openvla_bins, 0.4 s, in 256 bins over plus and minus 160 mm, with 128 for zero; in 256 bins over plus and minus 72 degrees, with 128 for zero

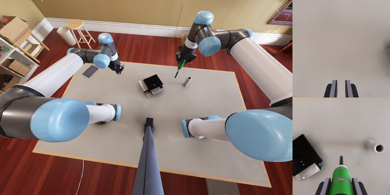R 258 -250 700, -1 39 92, 99 12 -3, 31. L -230 -213 805, 0 42 91, 99 11 -5, 12. Camera 842, 0 -42 -91

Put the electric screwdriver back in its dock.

199 119 122 128 127 128 1 128 128 128 128 128 128 36
